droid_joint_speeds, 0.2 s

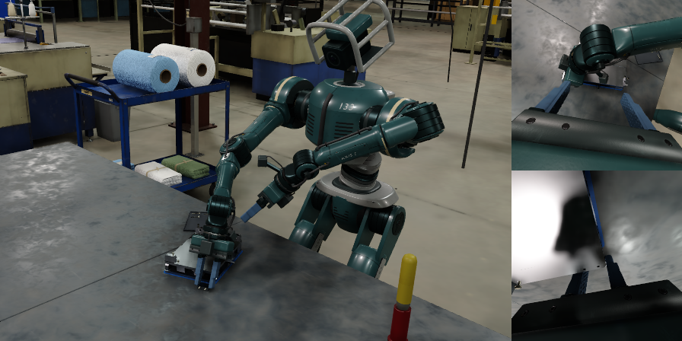R joints 65 -1 -76 41 -126 56 -158, 649 12 17, 40 17 -90, -39 92 0, 31. L joints -65 144 51 100 132 -26 -35, 518 60 208, 24 -62 -74, -94 -35 0, 90. Torso joints 374. Base. Camera 1496 991 816, -68 -65 -34, -70 72 3

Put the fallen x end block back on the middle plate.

[-0.01, -0.02, 0.00, -0.04, 0.01, -0.02, -0.02, 0.82, 0.00, 0.00, 0.00, 0.00, 0.00, 0.00, 0.00, 0.18, 0.000, 0.000, 0.000, 0.00]
